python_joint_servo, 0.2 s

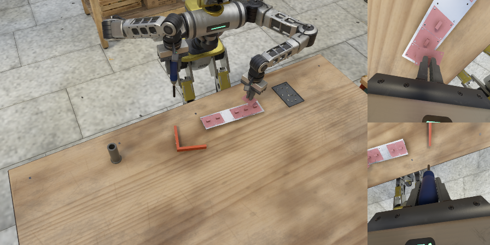R joints 147 64 -112 110 -57 110 47, 330 -299 1061, 0 0 -100, 0 -100 0, 32. L joints 94 25 -94 104 -86 87 11, 403 56 838, -1 1 -100, -92 -39 1, 7. Torso joints 290. Base. Camera 1167 -568 1876, -56 21 -80, 35 94 0
right.servo_j([2.570, 1.121, -1.962, 1.922, -0.993, 1.917, 0.816])
right.gripper.move(0.032)
left.servo_j([1.648, 0.444, -1.648, 1.814, -1.508, 1.519, 0.198])
left.gripper.move(0.007)
torso.move(0.290)
base.move(0.000, 0.000, 0.000)

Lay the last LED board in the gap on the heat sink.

right.servo_j([2.570, 1.119, -1.960, 1.918, -0.992, 1.918, 0.816])
right.gripper.move(0.000)
left.servo_j([1.628, 0.289, -1.638, 1.679, -1.520, 1.510, 0.062])
left.gripper.move(0.000)
